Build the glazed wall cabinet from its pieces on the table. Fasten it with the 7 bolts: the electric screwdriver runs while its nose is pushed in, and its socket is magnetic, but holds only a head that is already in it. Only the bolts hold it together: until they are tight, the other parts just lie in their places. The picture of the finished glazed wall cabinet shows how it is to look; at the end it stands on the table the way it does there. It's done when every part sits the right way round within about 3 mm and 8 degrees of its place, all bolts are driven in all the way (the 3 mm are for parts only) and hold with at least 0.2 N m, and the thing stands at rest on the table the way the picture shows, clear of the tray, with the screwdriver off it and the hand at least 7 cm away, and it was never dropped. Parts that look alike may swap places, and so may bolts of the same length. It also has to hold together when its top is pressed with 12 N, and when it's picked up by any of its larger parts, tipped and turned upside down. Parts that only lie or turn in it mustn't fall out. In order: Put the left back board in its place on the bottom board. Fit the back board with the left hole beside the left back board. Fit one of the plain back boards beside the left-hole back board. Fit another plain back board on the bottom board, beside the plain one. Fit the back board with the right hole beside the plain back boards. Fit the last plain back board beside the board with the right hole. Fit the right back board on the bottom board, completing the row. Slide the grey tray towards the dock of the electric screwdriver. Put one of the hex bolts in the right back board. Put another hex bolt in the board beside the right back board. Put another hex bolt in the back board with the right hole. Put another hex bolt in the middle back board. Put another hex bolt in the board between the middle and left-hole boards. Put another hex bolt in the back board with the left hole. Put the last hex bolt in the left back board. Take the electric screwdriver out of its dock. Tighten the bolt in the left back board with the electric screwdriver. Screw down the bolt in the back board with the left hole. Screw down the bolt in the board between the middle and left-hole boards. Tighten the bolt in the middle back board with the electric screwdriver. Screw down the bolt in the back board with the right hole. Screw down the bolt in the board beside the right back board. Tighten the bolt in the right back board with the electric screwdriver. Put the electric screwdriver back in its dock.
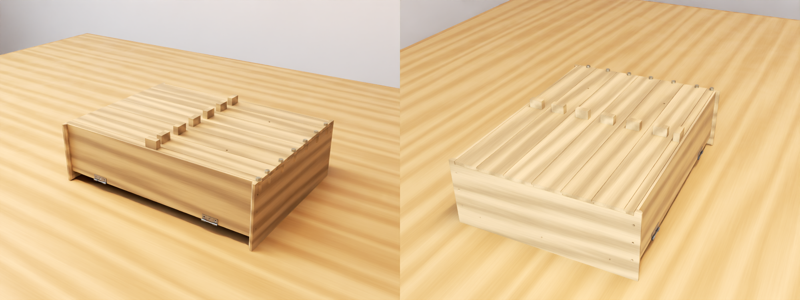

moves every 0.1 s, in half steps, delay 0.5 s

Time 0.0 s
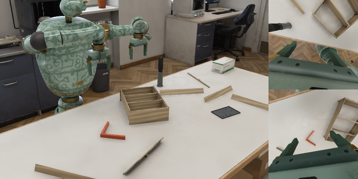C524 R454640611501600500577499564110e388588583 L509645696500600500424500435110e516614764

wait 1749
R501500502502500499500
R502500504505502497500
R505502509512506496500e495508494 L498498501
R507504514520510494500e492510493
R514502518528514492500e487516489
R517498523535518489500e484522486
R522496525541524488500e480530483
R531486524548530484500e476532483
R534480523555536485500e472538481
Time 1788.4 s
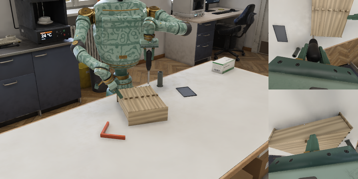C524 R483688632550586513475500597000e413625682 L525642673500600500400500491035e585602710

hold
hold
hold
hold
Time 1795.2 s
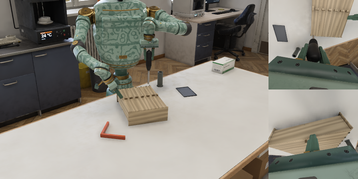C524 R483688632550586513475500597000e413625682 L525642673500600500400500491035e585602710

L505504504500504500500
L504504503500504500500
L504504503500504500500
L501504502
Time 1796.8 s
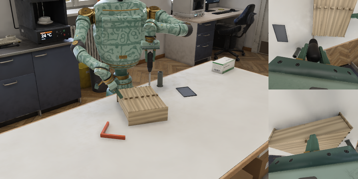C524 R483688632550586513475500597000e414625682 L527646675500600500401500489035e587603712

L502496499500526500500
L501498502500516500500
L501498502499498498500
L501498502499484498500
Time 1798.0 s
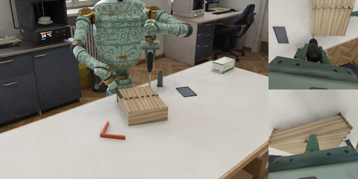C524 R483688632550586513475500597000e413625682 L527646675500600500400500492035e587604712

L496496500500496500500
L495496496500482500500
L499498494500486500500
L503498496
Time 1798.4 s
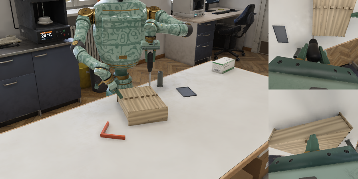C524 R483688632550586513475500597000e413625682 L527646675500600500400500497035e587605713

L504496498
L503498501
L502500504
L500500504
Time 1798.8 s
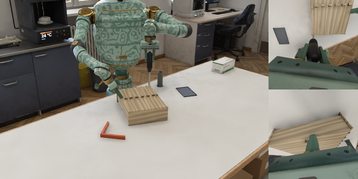C524 R483688632550586513475500597000e413625682 L526646675501600500400501498035e587605712

L498498505
L497498504
L496498500
hold
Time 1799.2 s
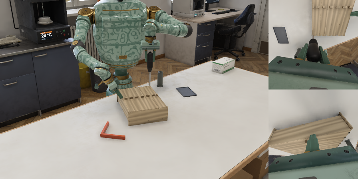C524 R483688632550586513475500597000e413625682 L527646675500600500400500497035e587605712

L498498496
hold
L501498497
L502498499
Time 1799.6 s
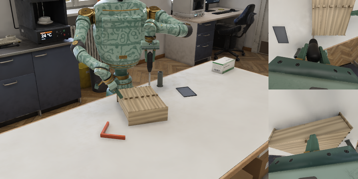C524 R483688632550586513475500597000e413625682 L527646676500600500400500497035e587605713

L503498501
hold
hold
hold
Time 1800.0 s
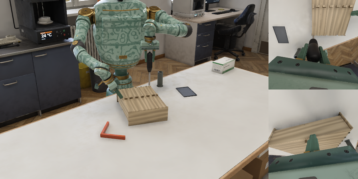C524 R483688632550586513475500597000e413625682 L526646675501600501400501497035e587605712

hold
hold
hold
hold
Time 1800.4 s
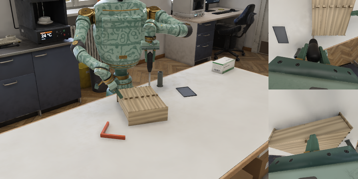C524 R483688632550586513475500597000e413625682 L527646675500600500400500497035e587605712

hold
hold
hold
hold
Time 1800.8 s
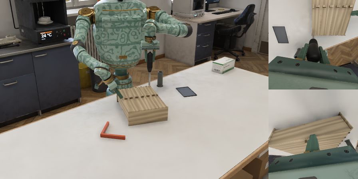C524 R483688632550586513475500597000e413625682 L527646675500600500400500497035e587605712

hold
hold
hold
hold
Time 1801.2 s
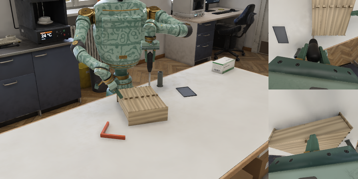C524 R483688632550586513475500597000e413625682 L527646675500600500400500497035e587605712

hold
hold
hold
hold
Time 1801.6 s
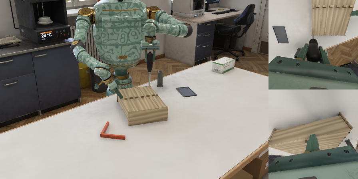C524 R483688632550586513475500597000e413625682 L527646675500600500400500497035e587605712

hold
hold
hold
hold
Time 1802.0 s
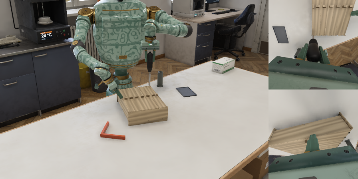C524 R483688632550586513475500597000e413625682 L527646675500600500400500497035e587605712

L498500501
L498504501
L498510501
L500512500
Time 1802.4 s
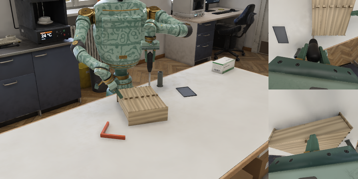C524 R483688632550586513475500597000e413625682 L527646675500600500400500497035e587605712

L500510500
hold
L500508500
hold
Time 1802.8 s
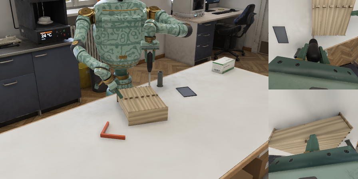C524 R483688632550586513475500597000e413625682 L527646675501600500400501497035e587605712

L500510500
hold
hold
L499510498
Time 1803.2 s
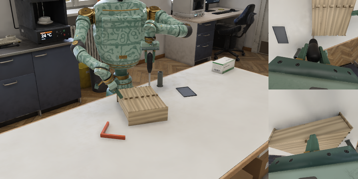C524 R483688632550586513475500597000e413625682 L527647675501600500400501497035e587606712

hold
L500510500498500501500
L500508500
hold
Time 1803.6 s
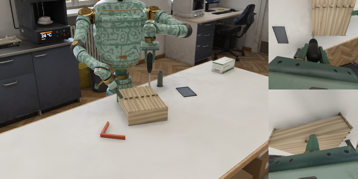C524 R483688632550586513475500597000e413625682 L527647675501600500400501497035e587606712

L502508499
hold
hold
hold
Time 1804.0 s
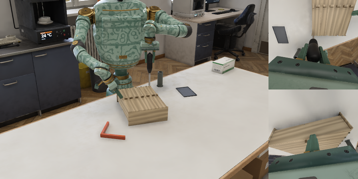C524 R483688632550586513475500597000e413625682 L527647675501600500400501497035e587606712

hold
hold
hold
L502508499
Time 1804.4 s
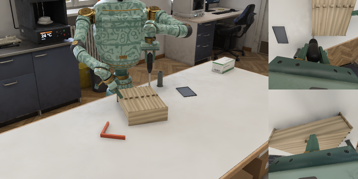C524 R483688632550586513475500597000e413625682 L527647675500600500400500497035e587606713

hold
L500508500
hold
L499508498
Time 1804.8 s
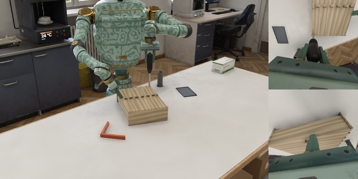C524 R483688632550586513475500597000e413625682 L527647675500600500400500497035e587606713

hold
L500510500
hold
L502508499
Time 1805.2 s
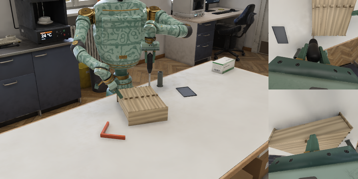C524 R483688632550586513475500597000e413625682 L527648675500600500400500497035e587606713

hold
hold
hold
L502508499
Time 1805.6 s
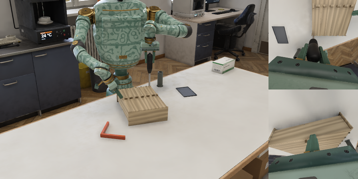C524 R483688632550586513475500597000e413625682 L527648675501600500400501497035e587606713

hold
hold
L500508500
hold
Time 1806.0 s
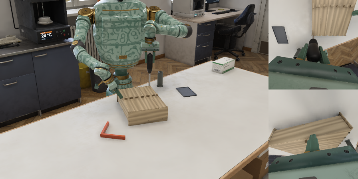C524 R483688632550586513475500597000e413625682 L527648675500600500400500497035e587606713

L500510500
hold
hold
hold
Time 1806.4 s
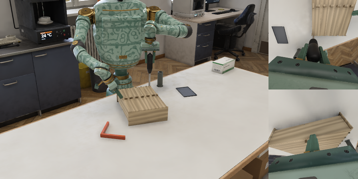C524 R483688632550586513475500597000e413625682 L527648675500600500400500497035e587606713

hold
hold
L501508497
hold
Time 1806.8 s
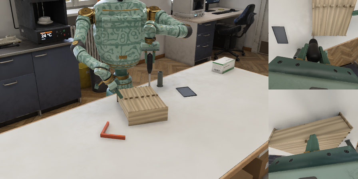C524 R483688632550586513475500597000e413625682 L527648675500600500400500497035e587606713

hold
hold
hold
hold
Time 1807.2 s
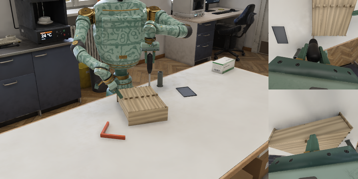C524 R483688632550586513475500597000e413625682 L527648675500600500400500496035e587606713

hold
hold
hold
hold
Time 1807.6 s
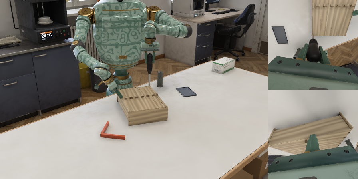C524 R483688632550586513475500597000e413625682 L527648675500600500400500497035e587606713

hold
hold
hold
hold
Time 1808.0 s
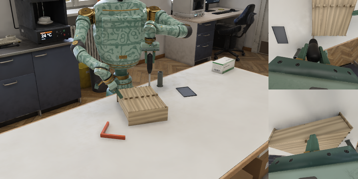C524 R483688632550586513475500597000e413625682 L527648675500600500400500497035e587606713

hold
hold
hold
hold
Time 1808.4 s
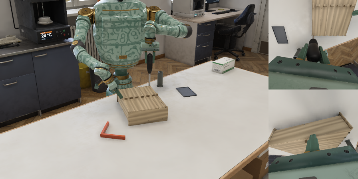C524 R483688632550586513475500597000e413625682 L527648675500600500400500497035e587606713

hold
hold
hold
hold
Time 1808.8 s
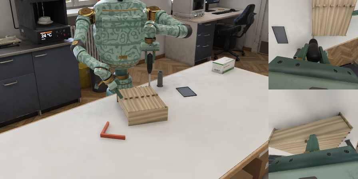C524 R483688632550586513475500597000e413625682 L527648675500600500400500497035e587606713

hold
hold
hold
hold
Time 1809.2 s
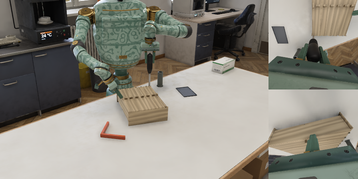C524 R483688632550586513475500597000e413625682 L527648675500600500400500497035e587606713

hold
hold
hold
hold
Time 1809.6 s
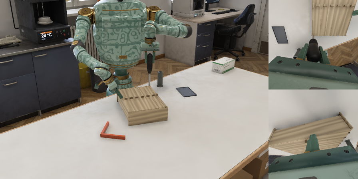C524 R483688632550586513475500597000e413625682 L527648675500600500400500497035e587606713

hold
hold
hold
hold
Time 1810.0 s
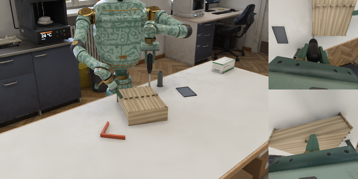C524 R483688632550586513475500597000e413625682 L527648675500600500400500497035e587606713

hold
hold
hold
hold
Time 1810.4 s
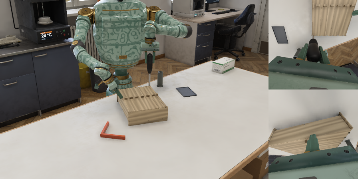C524 R483688632550586513475500597000e413625682 L527648675500600500400500497035e587606713

hold
hold
hold
hold
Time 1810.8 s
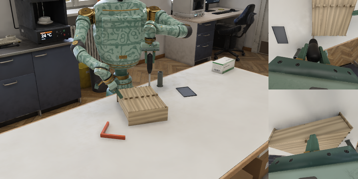C524 R483688632550586513475500597000e413625682 L527648675500600500400500497035e587606713

hold
hold
hold
hold
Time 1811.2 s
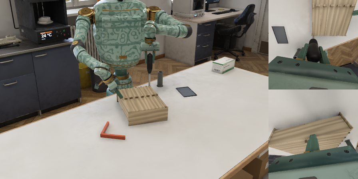C524 R483688632550586513475500597000e413625682 L527648675500600500400500497035e587606713

hold
hold
hold
hold
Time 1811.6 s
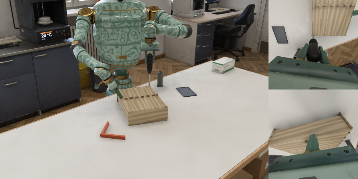C524 R483688632550586513475500597000e413625682 L527648675500600500400500497035e587606713

hold
hold
hold
hold
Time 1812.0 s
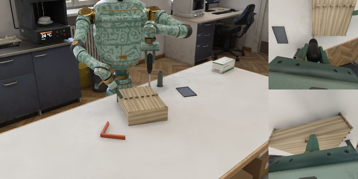C524 R483688632550586513475500597000e413625682 L527648675500600500400500497035e587606713

hold
hold
hold
hold
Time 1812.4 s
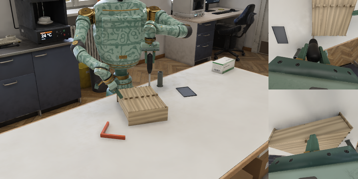C524 R483688632550586513475500597000e413625682 L527648675500600500400500497035e587606713

hold
hold
hold
hold
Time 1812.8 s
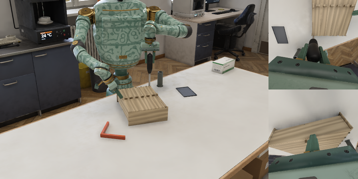C524 R483688632550586513475500597000e413625682 L527648675500600500400500497035e587606713

hold
hold
hold
hold
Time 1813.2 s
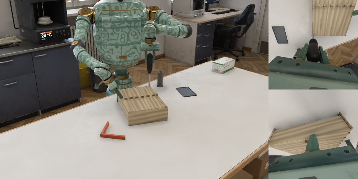C524 R483688632550586513475500597000e413625682 L527648675500600500400500497035e587606713

hold
hold
hold
hold
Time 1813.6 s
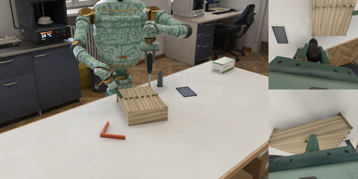C524 R483688632550586513475500597000e413625682 L527648675500600500400500497035e587606713

hold
hold
hold
hold
